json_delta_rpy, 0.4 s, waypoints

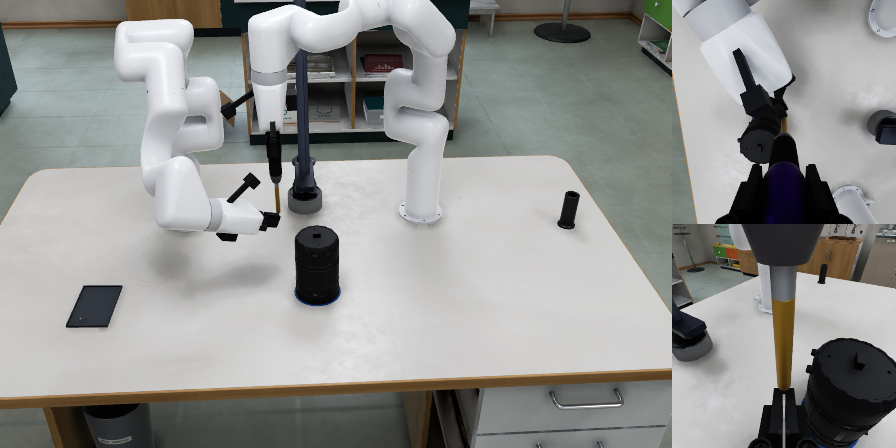R 359 -91 190, -46 79 -41, 86 50 0, 2. L 346 -72 386, 0 1 -100, -100 -5 0, 35. Camera 1772 -24 1119, -83 5 -56, 6 100 0

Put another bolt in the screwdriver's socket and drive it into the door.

{"right": {"position": {"x": 0.2, "y": -0.1, "z": 0.0}, "rotation": {"roll": 0.0, "pitch": 0.0, "yaw": -0.1}, "grip": 0.05}, "left": {"position": {"x": -0.6, "y": 0.1, "z": 0.8}, "rotation": {"roll": 0.1, "pitch": 0.3, "yaw": 0.0}, "grip": 0.00}}
